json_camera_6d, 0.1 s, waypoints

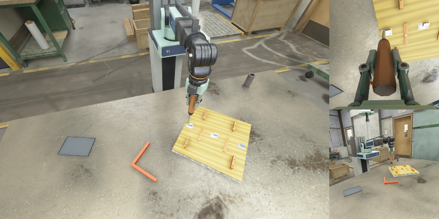R 123 -27 650, 0 64 76, 82 44 -37, 27. Base. Camera 670, -1 -64 -77
{"arm": {"position": [0.123, -0.027, 0.650], "rotation": [0.576, -0.626, 0.526, 0.818, 0.440, -0.372], "gripper": 0.027}, "base": [0.000, 0.000, 0.000]}

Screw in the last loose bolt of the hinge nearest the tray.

{"arm": {"position": [0.121, -0.027, 0.651], "rotation": [0.576, -0.625, 0.527, 0.818, 0.435, -0.377], "gripper": 0.010}, "base": [0.000, 0.000, 0.000]}
